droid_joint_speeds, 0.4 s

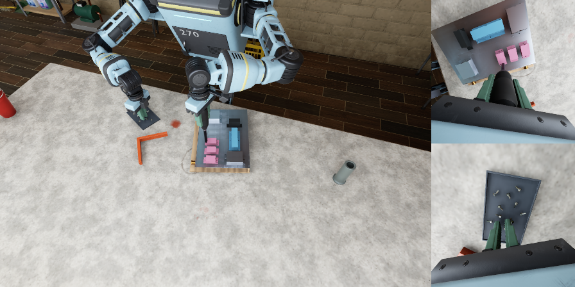R joints 92 34 -77 102 68 -93 161, 486 -149 23, 0 -2 -100, -99 10 0, 10. L joints 114 36 -77 93 -94 101 -46, 546 187 181, 0 1 -100, 97 -23 0, 37. Torso joints 382. Base. Camera 1094 458 857, -55 -23 -81, -34 94 -3

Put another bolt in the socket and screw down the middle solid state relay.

[-0.03, 0.00, -0.01, -0.02, -0.03, 0.03, -0.01, 0.91, 0.00, 0.00, 0.00, 0.00, 0.00, 0.00, 0.00, 0.75, 0.000, 0.000, 0.000, 0.000]
